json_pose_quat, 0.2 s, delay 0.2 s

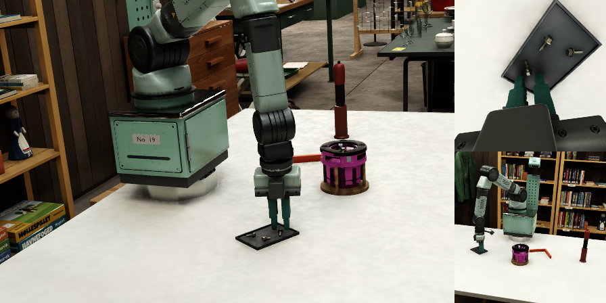R 357 -206 23, -3 8 -100, -96 -27 0, 15. Camera 847 -1475 603, -41 86 -29, 91 40 -8
{"arm": {"position": [0.357, -0.206, 0.023], "rotation": [0.024, -0.795, 0.605, 0.035], "gripper": 0.015}}

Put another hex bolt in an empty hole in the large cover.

{"arm": {"position": [0.358, -0.208, 0.020]}}
